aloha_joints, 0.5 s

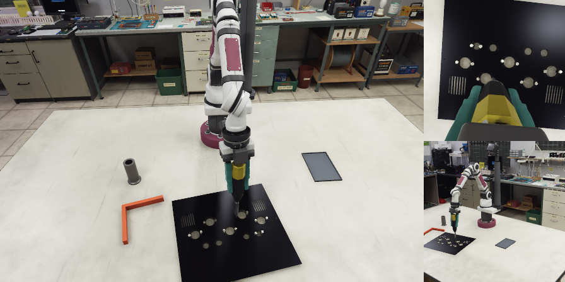R joints -4 24 109 -9 43 -22, 414 32 145, 17 4 -98, 21 -98 0, 33. Camera 883 -28 675, -78 -1 -62, 2 100 -3
[-0.064, 0.413, 1.904, -0.160, 0.757, -0.376, 0.41]

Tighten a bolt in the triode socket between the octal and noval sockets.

[-0.064, 0.425, 1.913, -0.152, 0.730, -0.370, 0.00]
